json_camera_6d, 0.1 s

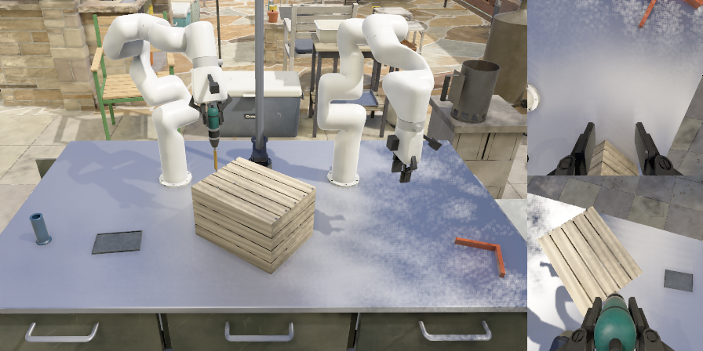R -154 -176 1395, 12 98 13, -95 15 -26, 34. L 417 -15 1389, 0 85 53, 18 52 -83, 50. Camera 976, 0 -85 -53
{"right": {"position": [-0.154, -0.176, 1.395], "rotation": [0.272, 0.090, -0.958, -0.954, 0.153, -0.256], "gripper": 0.034}, "left": {"position": [0.417, -0.015, 1.389], "rotation": [0.984, -0.093, 0.153, 0.179, 0.524, -0.833], "gripper": 0.050}}

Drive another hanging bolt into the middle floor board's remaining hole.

{"right": {"position": [-0.156, -0.175, 1.394], "rotation": [0.271, 0.093, -0.958, -0.954, 0.155, -0.255], "gripper": 0.000}, "left": {"position": [0.417, -0.015, 1.389], "rotation": [0.984, -0.093, 0.154, 0.180, 0.524, -0.833], "gripper": 0.050}}
